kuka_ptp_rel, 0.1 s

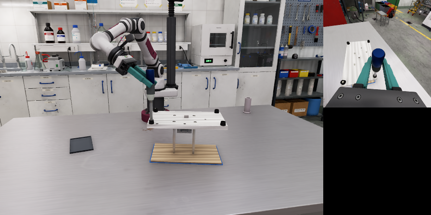R joints 33 36 75 27 97 41, 496 -80 308, 40 72 -57, 87 -49 0, 30. Camera 1274 -168 449, -95 15 -28, 16 99 -1

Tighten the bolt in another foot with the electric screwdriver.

GRIP(0.0)
